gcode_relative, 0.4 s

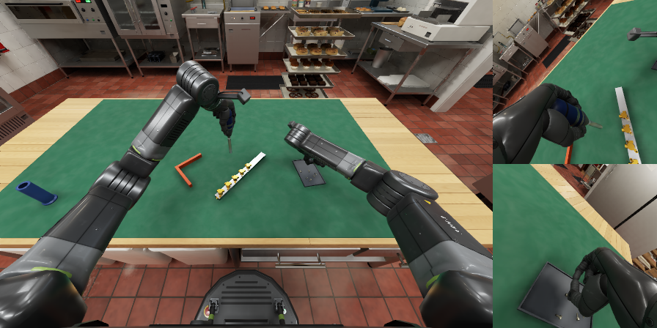R 576 -294 38, 1 -9 -100, 16 -98 9, 0, tips 18 40 105, 19 53 107, 7 44 66, -10 42 58, -21 41 53. L 579 66 232, 0 0 -100, -97 26 0, 25, tips 16 -26 124, 24 -66 125, 7 -66 125, -10 -43 56, -22 -42 50. Base. Head 0 46. Camera 107 -1 589, 65 0 -76, 0 -100 0

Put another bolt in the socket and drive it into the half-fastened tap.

T1 G91 G1 X-2.9 Y7.7 Z7.6 A0.1 B0.6 C7.4 S0.5
T2 G91 G1 X0.0 Y0.0 Z0.0 A0.0 B0.0 C0.0 S9.9
